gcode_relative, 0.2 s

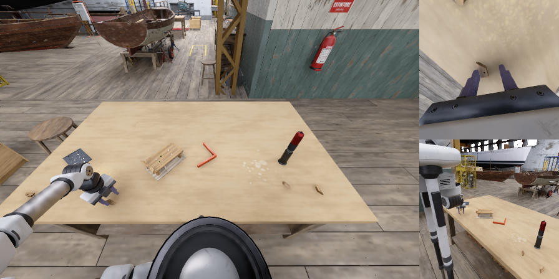R 507 460 25, 0 0 -100, 93 -37 0, 44. Base. Head 0 46. Camera 251 0 683, 69 0 -72, 0 -100 0

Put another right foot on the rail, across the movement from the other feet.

G91 G1 X-5.4 Y0.0 Z7.5
